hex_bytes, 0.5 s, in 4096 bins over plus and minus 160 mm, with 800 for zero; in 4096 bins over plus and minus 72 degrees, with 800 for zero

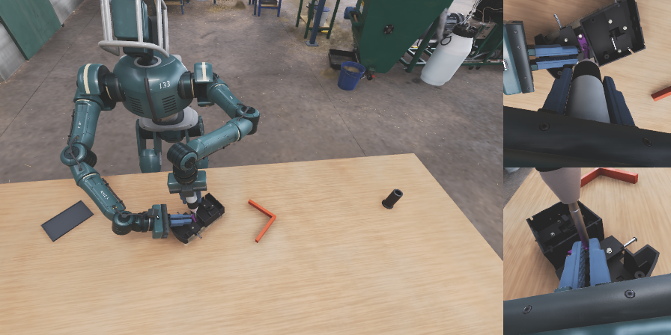R -185 801 429, 88 38 29, 31 0 -95, 8. L -157 687 444, 0 100 0, 99 0 15, 37. Base. Camera 863, 5 75 65, 100 -6 0

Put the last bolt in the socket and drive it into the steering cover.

800800800800800800EB680280180F800800800FFF800800800
